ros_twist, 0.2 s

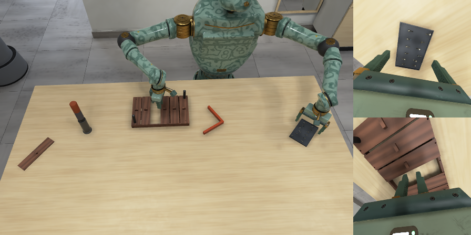R 461 -375 80, 0 0 -100, 97 -25 0, 22. L 616 377 68, 0 0 -100, -67 -74 0, 110. Base. Camera 1332 -298 1190, -58 1 -82, 3 100 -1

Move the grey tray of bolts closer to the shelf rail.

right_twist: {linear: {x: 0.000, y: 0.000, z: 0.000}, angular: {x: 0.00, y: 0.00, z: 0.00}}
right_gripper: {position: 0.022}
left_twist: {linear: {x: 0.003, y: 0.000, z: -0.018}, angular: {x: 0.00, y: 0.00, z: 0.00}}
left_gripper: {position: 0.110}
cmd_vel: {linear: {x: 0.000, y: 0.000}, angular: {z: 0.00}}
